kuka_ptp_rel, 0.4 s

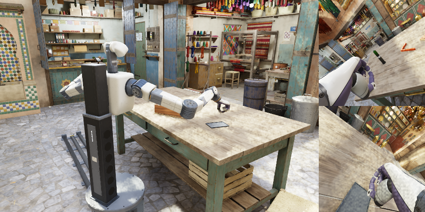R joints 21 70 -10 86 43 -64 40, 559 -630 87, 10 -8 -99, 80 -58 13, 0, tips 17 39 106, 19 52 108, 6 43 70, -10 41 62, -21 39 57. L joints -19 68 49 118 80 -62 2, 480 461 252, 42 -7 -91, -89 16 -42, 0, tips 17 -41 106, 20 -50 107, 7 -44 64, -11 -43 57, -21 -41 52. Torso joints 579. Base. Camera -1023 -1104 609, 80 53 -28, 56 -83 -1

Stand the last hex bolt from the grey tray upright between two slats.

R: PTP_REL {A1 5.19, A2 0.83, A3 -0.04, A4 0.44, A5 1.68, A6 -4.87, A7 -2.30}
R: GRIP(0.4)
